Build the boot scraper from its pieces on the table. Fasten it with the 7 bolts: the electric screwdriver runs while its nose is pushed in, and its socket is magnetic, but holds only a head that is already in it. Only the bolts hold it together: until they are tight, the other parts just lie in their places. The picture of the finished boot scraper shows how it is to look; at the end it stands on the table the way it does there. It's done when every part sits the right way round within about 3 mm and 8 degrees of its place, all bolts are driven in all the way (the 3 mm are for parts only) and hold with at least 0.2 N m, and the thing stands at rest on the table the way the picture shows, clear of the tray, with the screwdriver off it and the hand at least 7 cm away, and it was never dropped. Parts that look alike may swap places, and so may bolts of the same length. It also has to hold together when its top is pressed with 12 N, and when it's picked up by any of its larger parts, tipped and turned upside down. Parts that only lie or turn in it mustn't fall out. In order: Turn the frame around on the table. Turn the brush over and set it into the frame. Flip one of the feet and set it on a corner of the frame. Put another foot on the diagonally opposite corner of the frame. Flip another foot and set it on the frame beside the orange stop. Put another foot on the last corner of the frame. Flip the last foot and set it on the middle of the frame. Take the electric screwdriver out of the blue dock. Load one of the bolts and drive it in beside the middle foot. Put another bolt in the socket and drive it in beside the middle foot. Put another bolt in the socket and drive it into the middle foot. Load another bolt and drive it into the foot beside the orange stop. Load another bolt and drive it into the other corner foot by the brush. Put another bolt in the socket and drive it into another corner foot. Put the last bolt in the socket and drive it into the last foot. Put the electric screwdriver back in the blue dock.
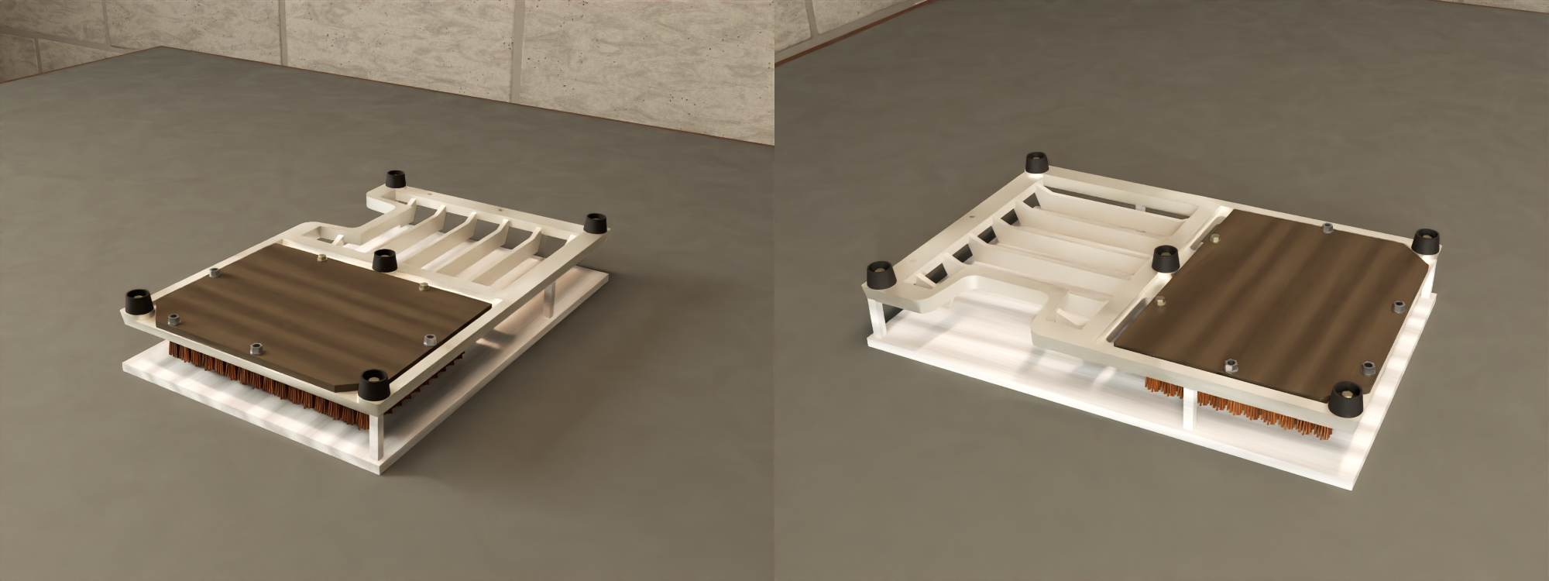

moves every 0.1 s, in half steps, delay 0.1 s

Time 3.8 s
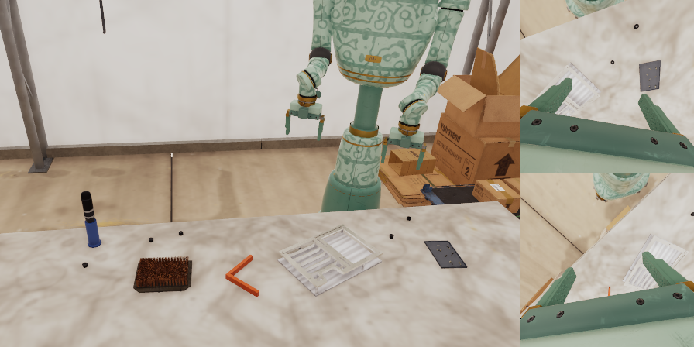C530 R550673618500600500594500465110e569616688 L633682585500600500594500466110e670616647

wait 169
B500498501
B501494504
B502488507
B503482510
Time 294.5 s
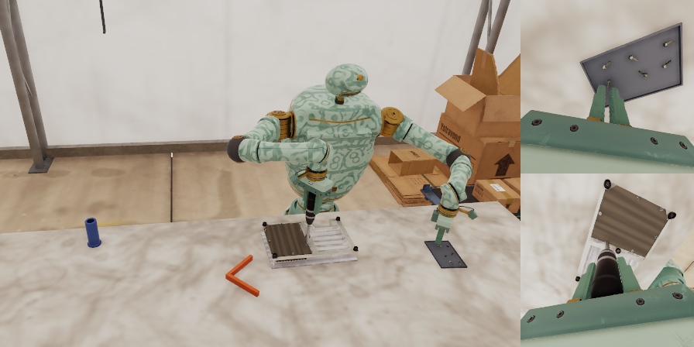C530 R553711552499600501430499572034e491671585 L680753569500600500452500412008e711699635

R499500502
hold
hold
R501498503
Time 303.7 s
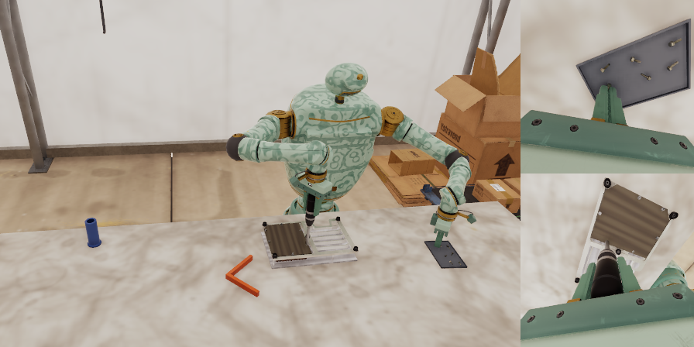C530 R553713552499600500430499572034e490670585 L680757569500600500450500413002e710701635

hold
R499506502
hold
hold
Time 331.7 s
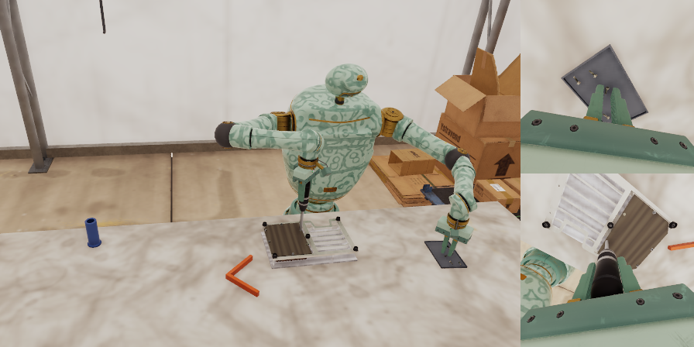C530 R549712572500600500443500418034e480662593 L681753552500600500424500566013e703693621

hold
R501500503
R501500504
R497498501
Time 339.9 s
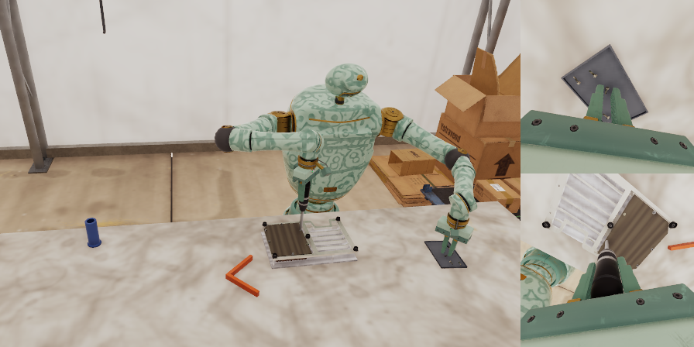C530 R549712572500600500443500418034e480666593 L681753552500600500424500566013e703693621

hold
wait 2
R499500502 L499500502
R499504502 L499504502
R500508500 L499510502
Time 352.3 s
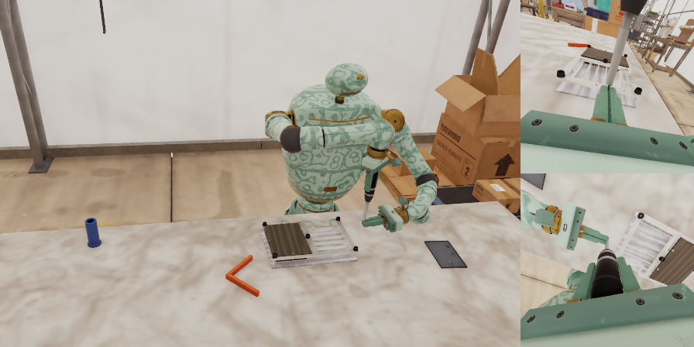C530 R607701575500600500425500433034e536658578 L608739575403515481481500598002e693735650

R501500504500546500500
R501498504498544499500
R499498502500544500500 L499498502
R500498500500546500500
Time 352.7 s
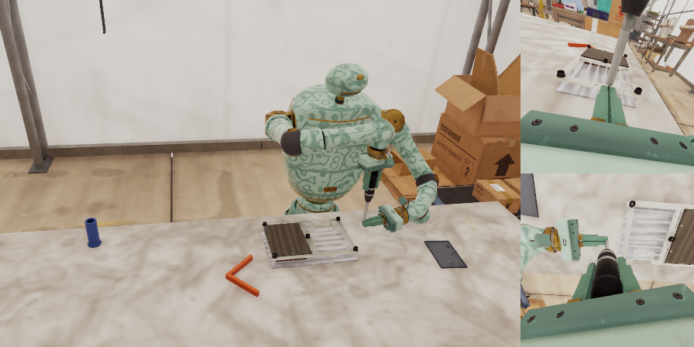C530 R608701575499600500407499463034e537660578 L608739575403514481481500598002e693735650

R500498500500548500500
R499498502500548500500
R499496502500550500500
R501496503500550500500
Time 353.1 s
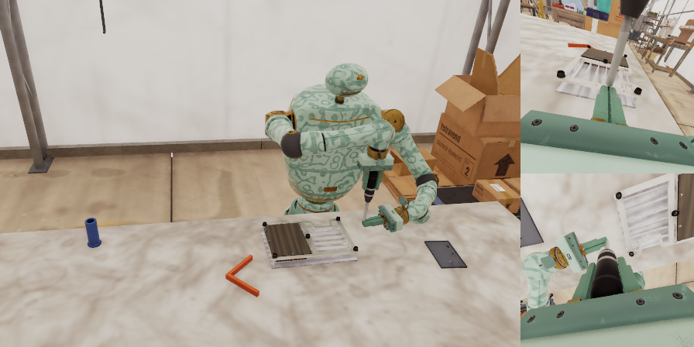C530 R607702575500600500400500499034e537662578 L608739575403514481481500598002e693735650

R501496503500550500500
R501496503500550500500
R499496502500550500500
R499498502500550500500
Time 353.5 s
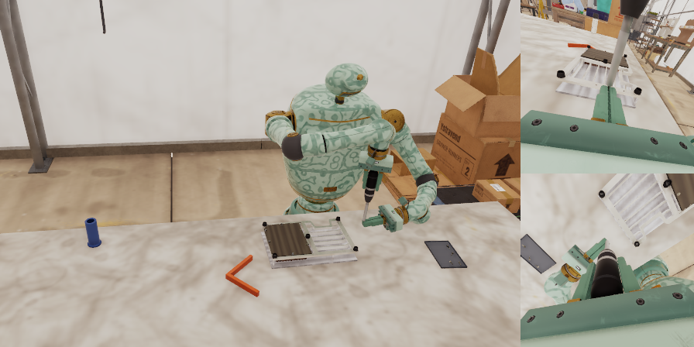C530 R607701575499600500407499537034e538664577 L608739575403514481481500598002e693735651

R499498502500550500500e505518498
R499496502500548500500
R499496502500544500500
R499498502500538500500
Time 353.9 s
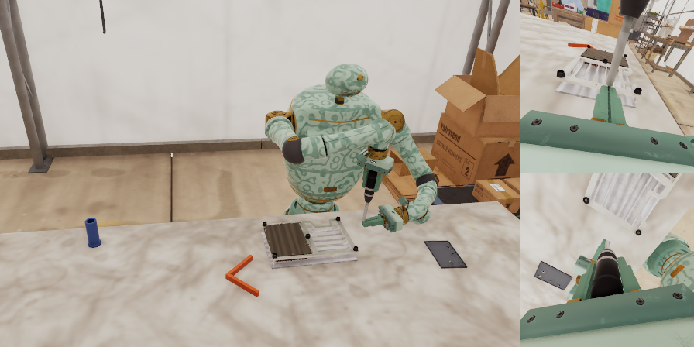C530 R607702575499600500426499568034e538667577 L608739575403514481481500598002e693735650

R499498502
R501496503500498500500
hold
R499496502
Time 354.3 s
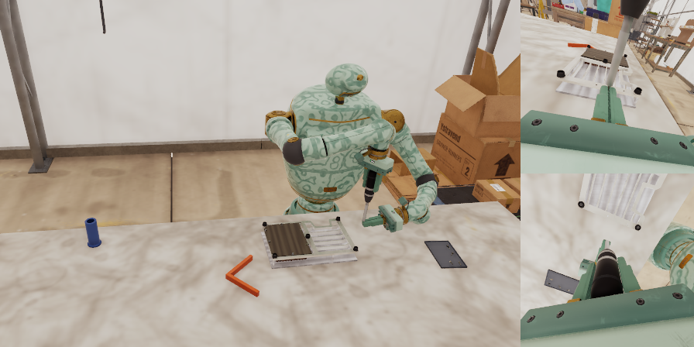C530 R608702575499600500431499572034e539667577 L608739575403514481481500598001e693735650

hold
hold
hold
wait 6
L499500502500500500514
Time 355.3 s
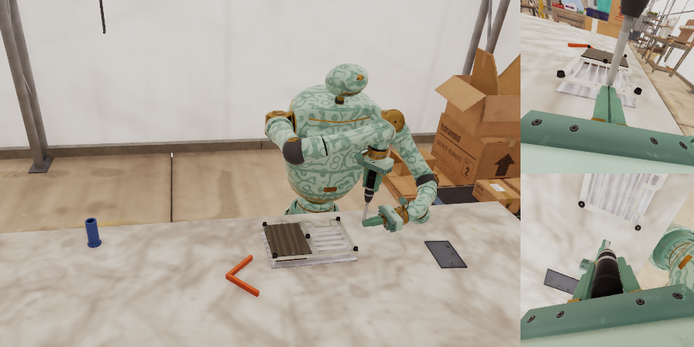C530 R607702575499600500431499572034e539667577 L608739575403514481481500598001e693735650

L499500502500500500508
hold
hold
L502498501
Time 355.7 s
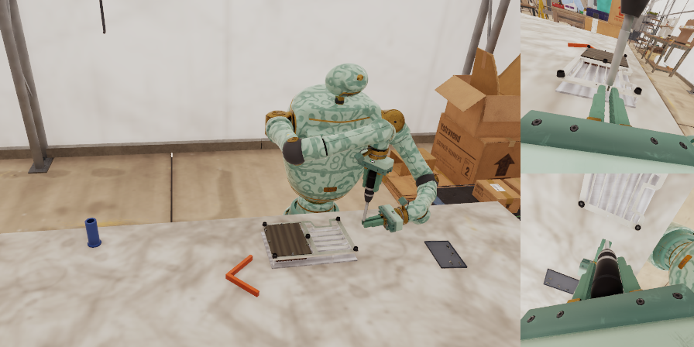C530 R607702575500600500431499572034e539667577 L608739575403514481481500598008e693735651

L506498502
R499496502 L514498503501500498500
R499494502 L522496504505498498500
R492490499 L532496501518496498503
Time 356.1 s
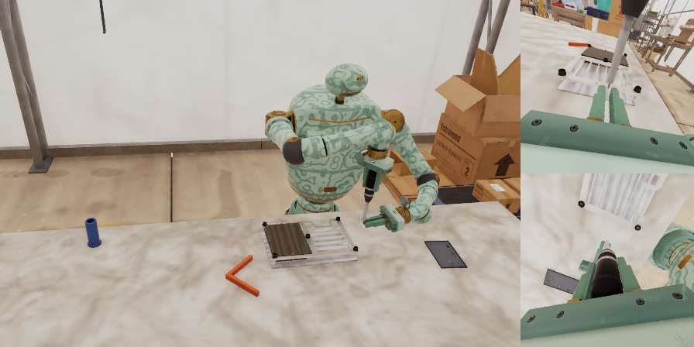C530 R607701575500600500431499572034e539667577 L611739575403516481480498598008e695734651

R476490496 L539500497534492495500
R455492490 L543504492549486492500
R431496486 L545506488565482491500
R413498482 L547508487574478490500
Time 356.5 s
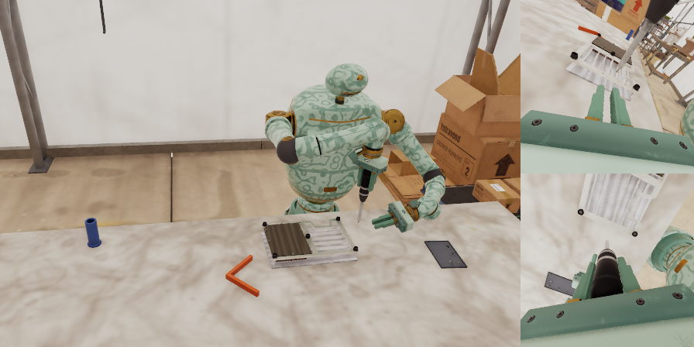C530 R598700573500600500431500572034e529667576 L620740574406527479470465589011e702728651

R404500479 L547510487577476487500
R399502479 L548510485575472486500
R399502479 L548508485572466487500
R399502479 L550506486570462487500
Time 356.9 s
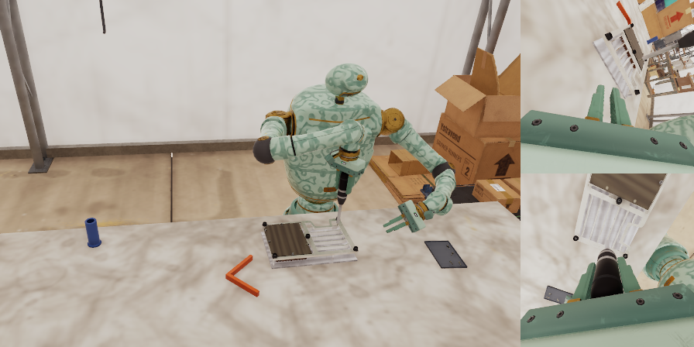C530 R577701568500600500431500572034e508668578 L631742570414547481450428548011e707718647

R401502480 L550506486569460486500
R411506481 L550508486567456485500
R429510485e443514524 L549506488565452485500
R455514490 L551506486563448484500
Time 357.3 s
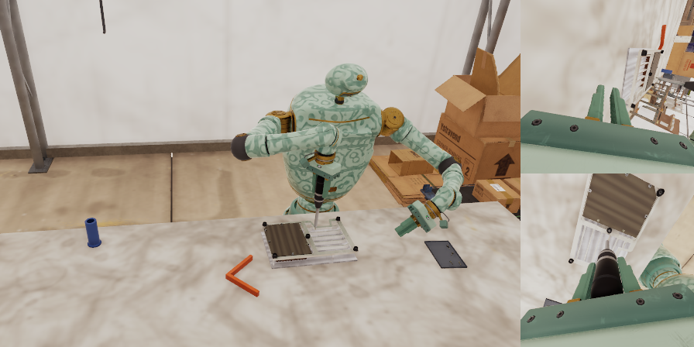C530 R558703564500600500431500572034e492670584 L642744567426565483436424490011e710711643

R479518495 L551506486561446483500
R492518499 L551506486557444484500
R497514501 L551506486553440483500
R499508502 L551506486549438481500
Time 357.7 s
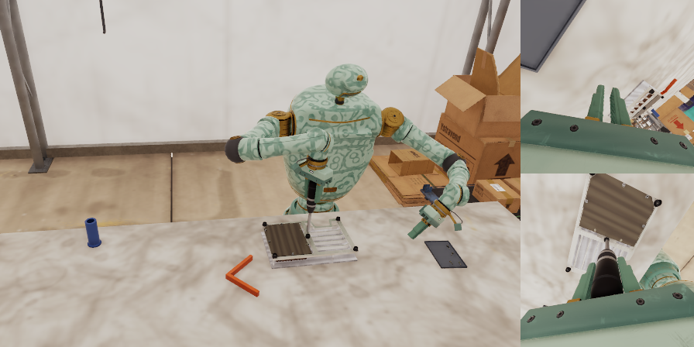C530 R555708563499600500431499572034e489673586 L653746564442580486445449434011e711706639

L551506486547436481500
R502498501 L553506487543434481500
R502498501 L553504487539432480500
L554504485535430479500
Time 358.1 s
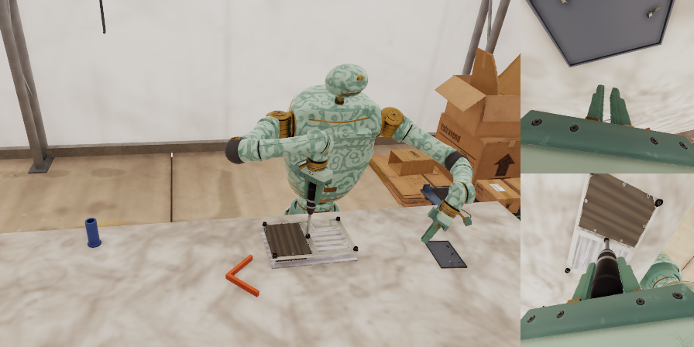C530 R555708563499600500431499572034e489673585 L665747561460591490483481403011e710701635

L552504485533428478500
L551502486529428478500
L553502487523426476500
R499496502 L551504486519426475500
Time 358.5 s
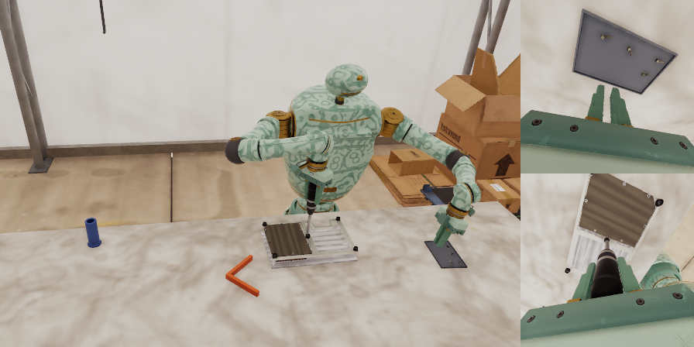C530 R555708563499600500431499572034e489673585 L677748558480598494536502407011e708698630

L550504486517428476500
L544506490512436479500
L534512493509450482500
L523516495507466487500
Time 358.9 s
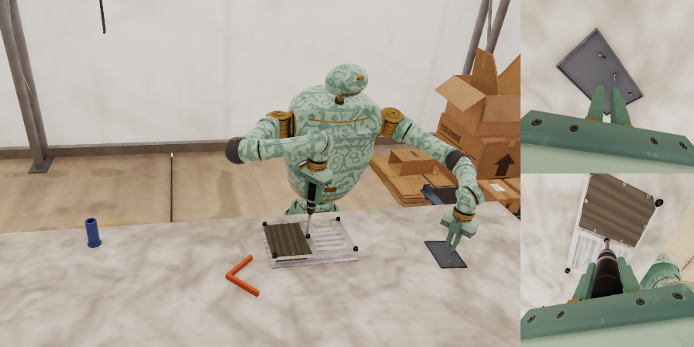C530 R555708563499600500431499572034e489673586 L686750555498600499575501434011e705697626

L511518498502484494500
L504516501501494498500
L499508502
L499504502
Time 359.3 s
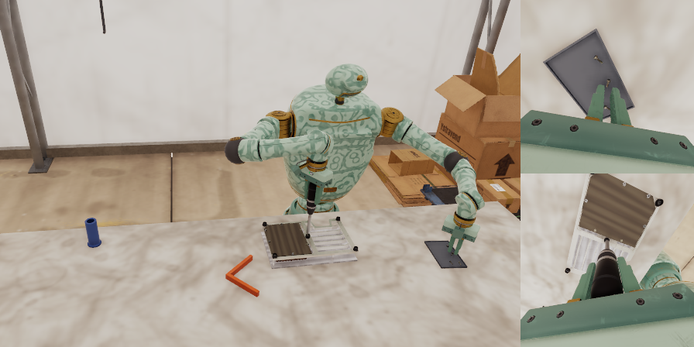C530 R555708563499600500431499572034e489673586 L687753555500600501581500441011e704698625

hold
hold
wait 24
R500498500
hold
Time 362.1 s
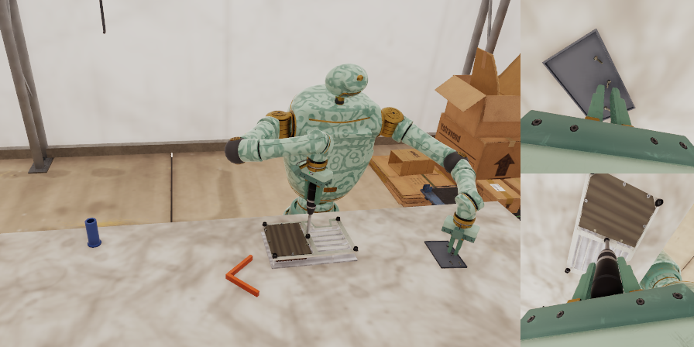C530 R555708563499600500431499572034e489673585 L687754555500600501580500441011e704698625

R502500501
R501502503
R499502502
R499500502
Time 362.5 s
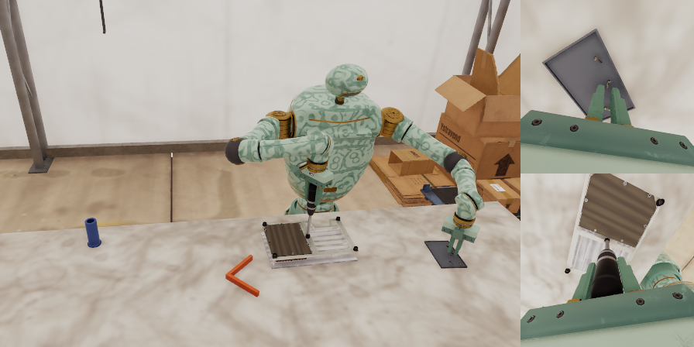C530 R555709563500600500431499572034e489674585 L687754555500600501580500441011e704698625

hold
hold
R501498503
R499500502
hold
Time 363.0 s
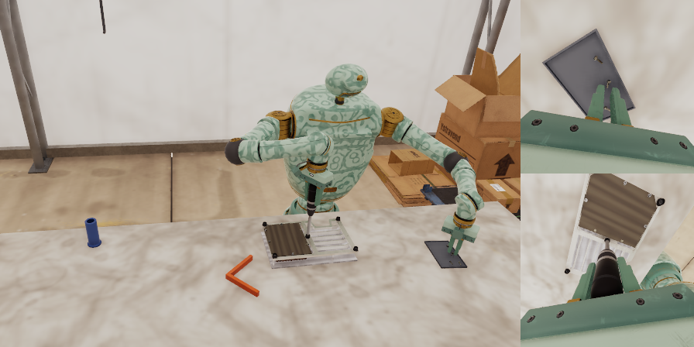C530 R555710563499600500431499572034e489674585 L687754555500600501580500441011e704698625

hold
R499498502
R499502502
R499502502
R500500500
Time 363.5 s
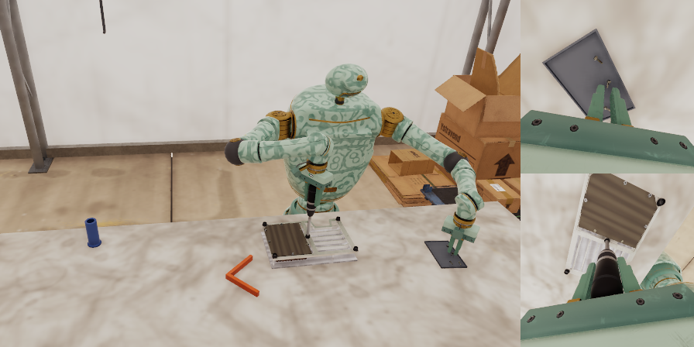C530 R555711563500600500431499572034e489674586 L687754555500600501580500441011e704698625

R500502500
hold
R500500500
hold
R501500503
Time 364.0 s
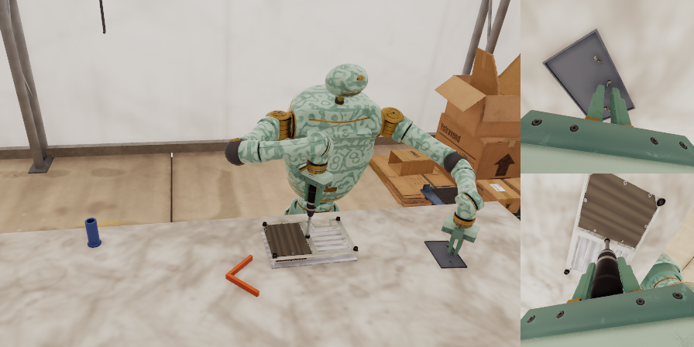C530 R555711563499600501431499572034e489674585 L687754555500600501580500441011e704698625

R501500504 L500498500
R499498502
R496498499
R500498500
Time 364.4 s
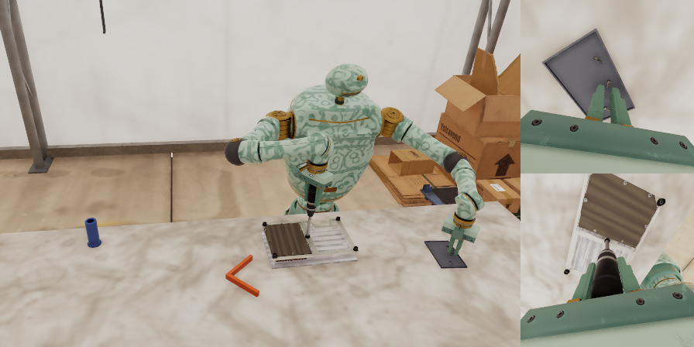C530 R555711563500600500431499572034e489674586 L688754555500600501580500441011e704698625

R504498501
hold
R499498502
hold
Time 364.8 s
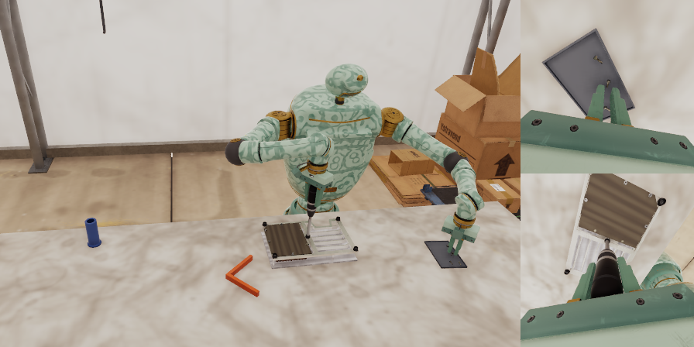C530 R555711563499600500431499572034e489674585 L687754555500600501580500441011e704698625

hold
hold
hold
Re494474506
hold
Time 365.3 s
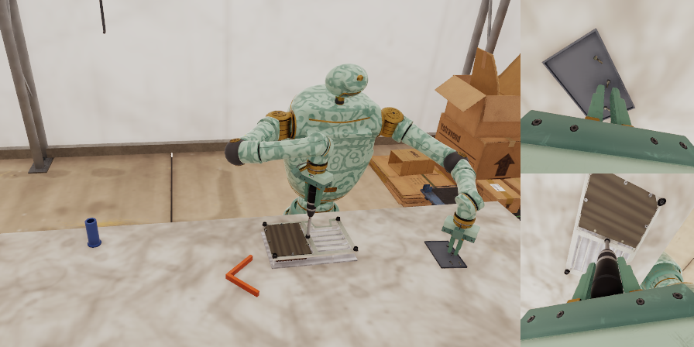C530 R555711563499600500431499572034e489672586 L688754555500600501581500441011e704698625

R499498502
hold
hold
hold
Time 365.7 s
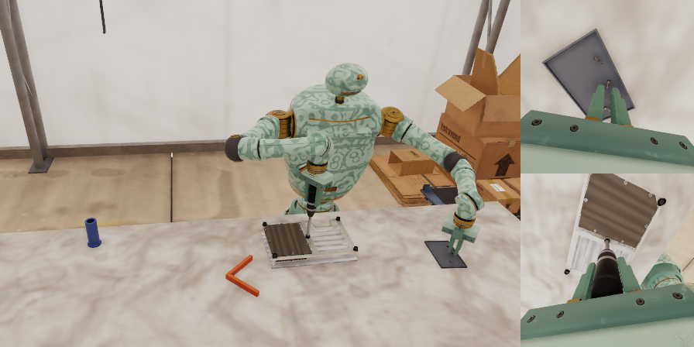C530 R555711563500600500431500572034e489671586 L687754555500600501580500441011e704698625

hold
hold
hold
hold
hold
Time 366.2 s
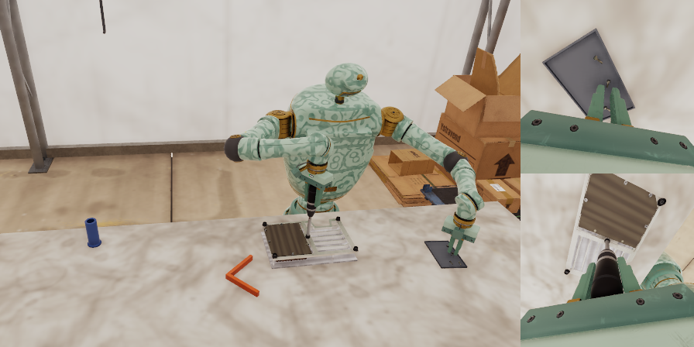C530 R555711563500600500431500572034e489671586 L687754555500600501580500441011e704698625

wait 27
R499500502
R499502502 L499502502
R499506502 L497506501
R499508502 L497508501
L500508500498502499500
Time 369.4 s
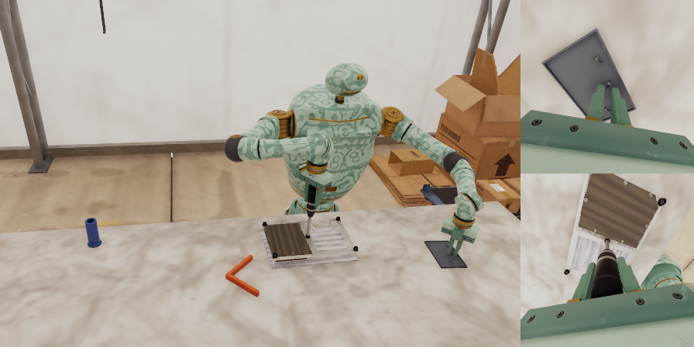C530 R555711563500600500431500572034e488672586 L687755555500600501581500441011e704698625

R499506502 L500508500
L499508502
L499506502
L500504500
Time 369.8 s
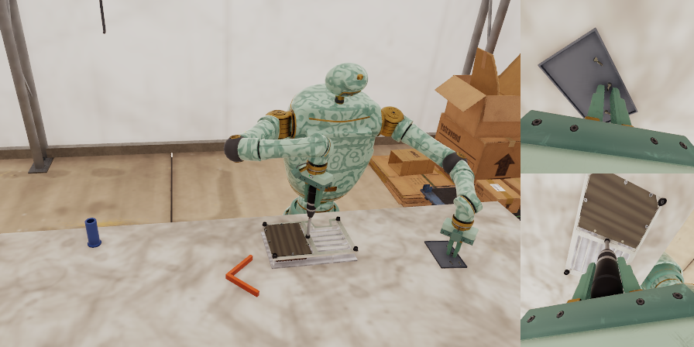C530 R555711563500600500431500572034e488672586 L687757555500600500580500440011e704699625

R499506502 L500502500
hold
L500500500500500500489
hold
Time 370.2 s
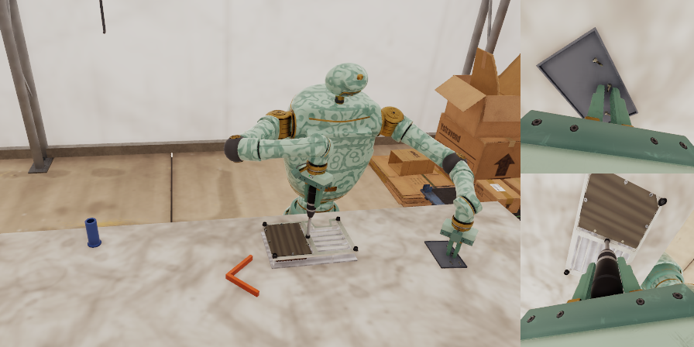C530 R555712563500600500431500572034e488672586 L687757555500600500580500440007e703700625

hold
hold
hold
R499506502
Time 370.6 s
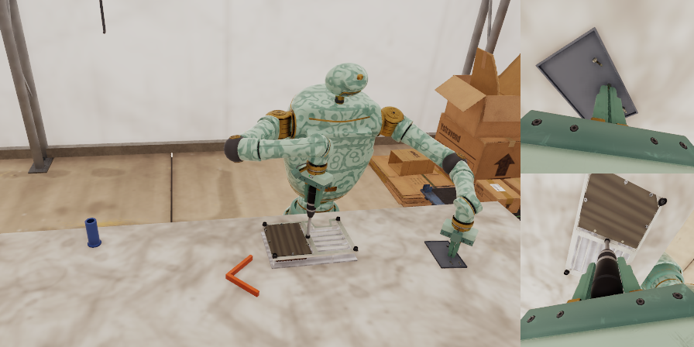C530 R555712563500600500431500572034e488672586 L687757555500600500580500440002e703700625

hold
hold
R499506502
hold
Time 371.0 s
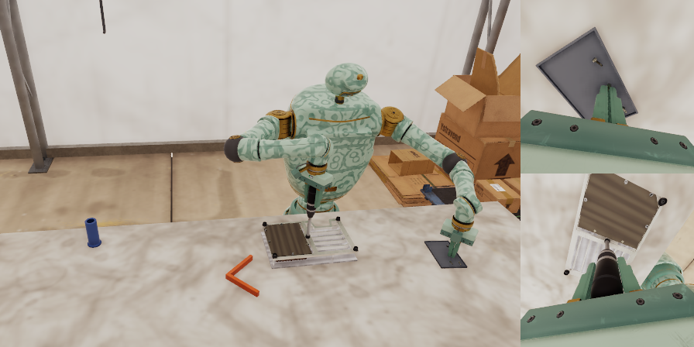C530 R555712563500600500431500572034e488672586 L687757555500600500580500440002e703700625

hold
R499506502
hold
hold
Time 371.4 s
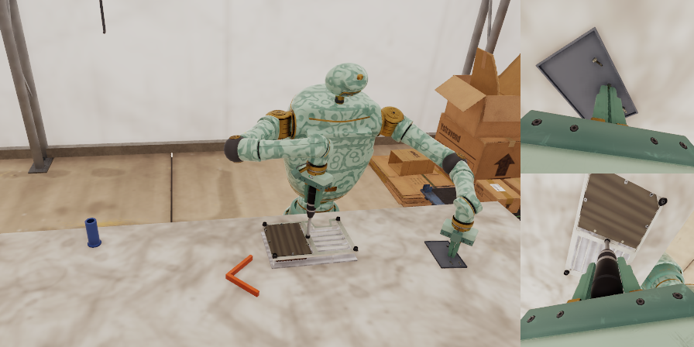C530 R555712563500600500431500572034e488672586 L687757555500600500580500440002e703700625

R499506502
hold
R499506502
hold
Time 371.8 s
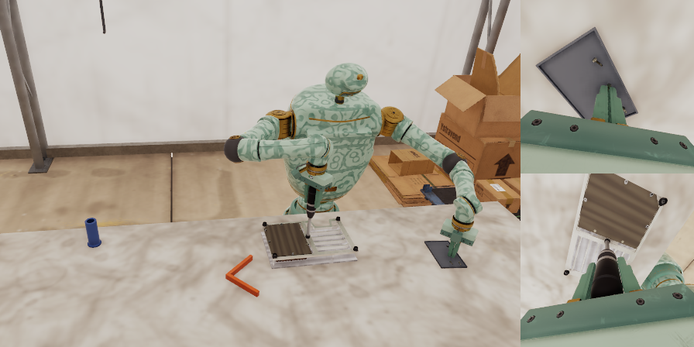C530 R555712563500600500431500572034e488672586 L687757555500600500580500440002e703700625

R499506502
hold
R499508502
hold
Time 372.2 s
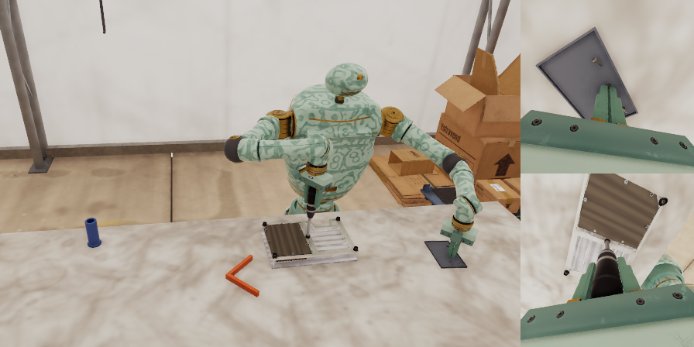C530 R555712563500600500431500572034e488672586 L687757555500600500580500440002e703700625

hold
hold
hold
hold
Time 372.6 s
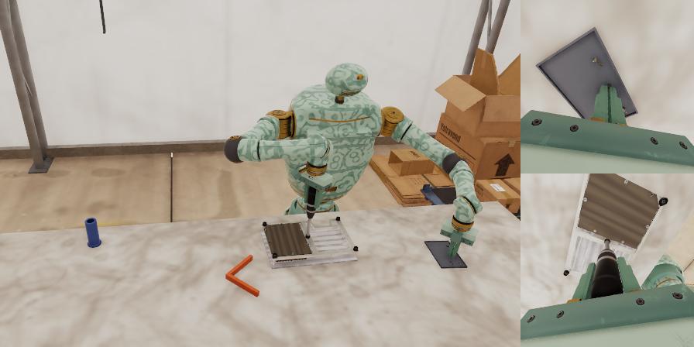C530 R555713563500600500431500572034e488672586 L687757555500600500580500440002e703700625

hold
R499508502
hold
R499506502
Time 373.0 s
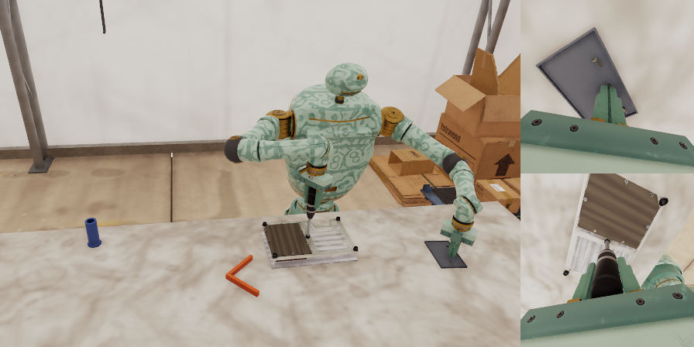C530 R555713563500600500431500572034e488673586 L687757555500600500580500440002e703700625

hold
hold
hold
hold
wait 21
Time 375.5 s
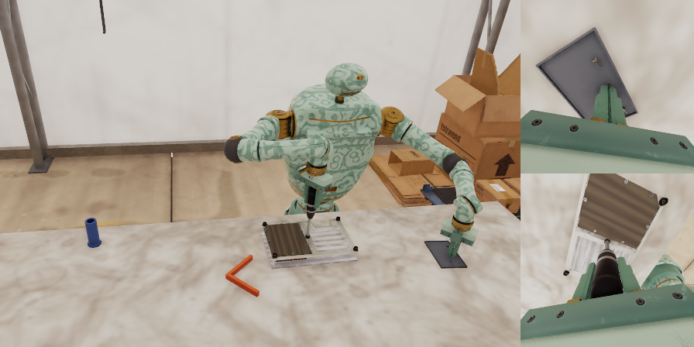C530 R555713563500600500431500572034e488673586 L687757555500600500580500440002e703700625

hold
hold
hold
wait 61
R499504502 L499496502
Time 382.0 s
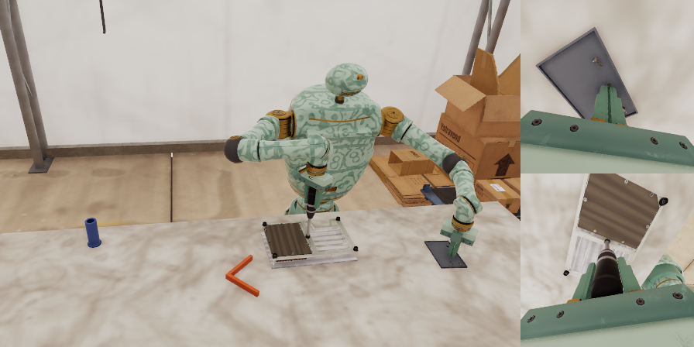C530 R555713563500600500431500572034e488673586 L687757555500600500580500440002e703700625

R499502502 L499492502
R499496502 L497484501500502500500
R499488502 L493478502499506502500
R507478505 L486476504497518508500
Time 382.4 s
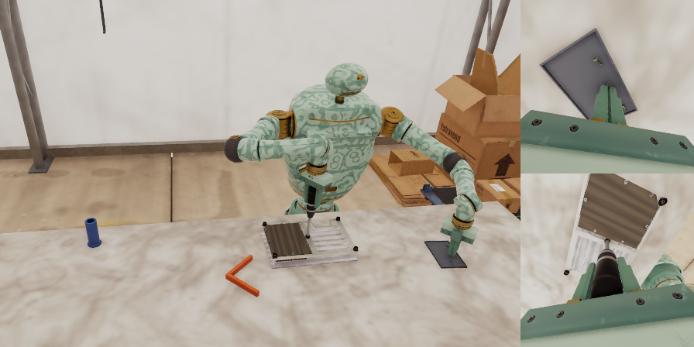C530 R555712563500600500431500572034e488672586 L687754555500600500579500438002e704698625

R521464507 L476476507493534513500
R545462512 L464480511490550518500
R566468517 L451488512486564521500
R582474521 L444494514484572522500
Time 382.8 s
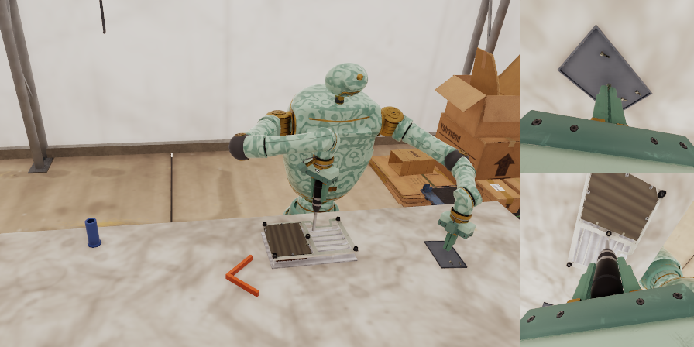C530 R564705565499600500431499572034e496668583 L679750557487599495551502414002e707698629

R594476523 L443494516481574523500
R602476523 L443492516477574524500
R603476526 L443492516470574523500
R601478527 L443492516467572522500e505524523
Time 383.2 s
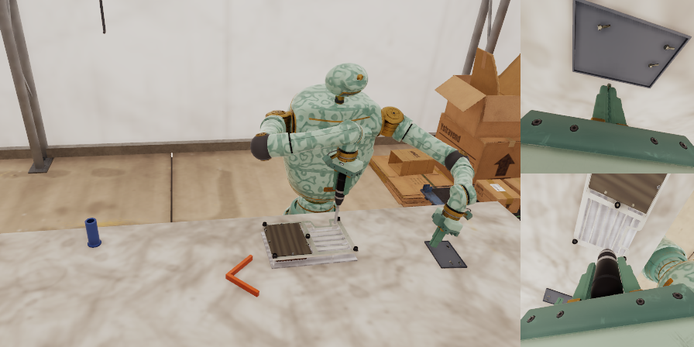C530 R585700570499600501431499572034e517664577 L667749560467594491498489401002e709701633

R599478525 L442492515465570521500
R587484523 L442492515461568520500
R570494518 L442492515457566519500
R547502512 L443492516453564519500
